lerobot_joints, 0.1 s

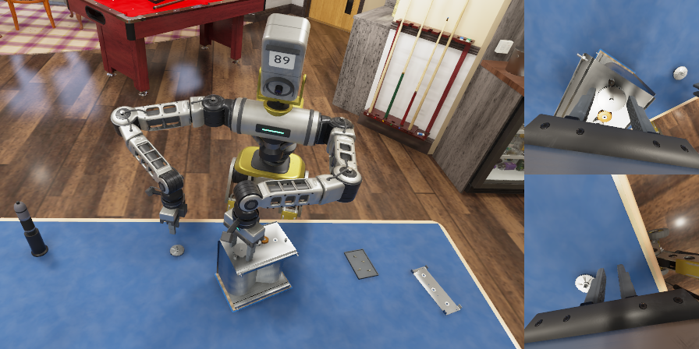R joints 76 69 -96 122 -104 77 -35, 346 -275 804, 0 0 -100, -100 1 0, 22. L joints 93 5 -86 69 -89 94 -151, 496 -17 949, 0 -1 -100, -56 -83 0, 56. Torso joints 361. Base. Camera 1137 60 1759, -77 -6 -63, -16 98 11
{"right_j1.pos": 76.4, "right_j2.pos": 69.2, "right_j3.pos": -96.1, "right_j4.pos": 122.3, "right_j5.pos": -104.4, "right_j6.pos": 76.9, "right_j7.pos": -34.6, "right_grip.pos": 20, "left_j1.pos": 93.2, "left_j2.pos": 5.5, "left_j3.pos": -86.5, "left_j4.pos": 68.6, "left_j5.pos": -88.7, "left_j6.pos": 94.4, "left_j7.pos": -150.8, "left_grip.pos": 51, "t1.pos": 361.0, "forward.pos": 0.0, "left.pos": 0.0, "turn_left.pos": 0.0}

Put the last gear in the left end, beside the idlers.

{"right_j1.pos": 78.9, "right_j2.pos": 63.0, "right_j3.pos": -97.2, "right_j4.pos": 116.4, "right_j5.pos": -102.3, "right_j6.pos": 77.1, "right_j7.pos": -34.5, "right_grip.pos": 20, "left_j1.pos": 93.5, "left_j2.pos": 5.4, "left_j3.pos": -86.4, "left_j4.pos": 68.5, "left_j5.pos": -88.5, "left_j6.pos": 94.6, "left_j7.pos": -150.8, "left_grip.pos": 51, "t1.pos": 358.6, "forward.pos": 0.0, "left.pos": 0.0, "turn_left.pos": 0.0}
